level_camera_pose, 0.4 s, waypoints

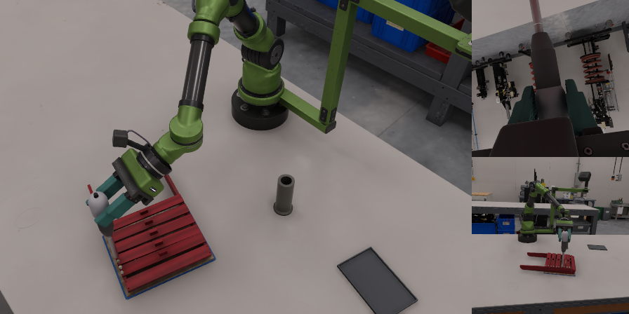R -257 698 519, -75 48 -46, 52 -1 -86, 38. Camera 910, 0 73 68, 100 0 0
R436675380425548454552499414038

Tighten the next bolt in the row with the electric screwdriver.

R435675380420549466538499408001
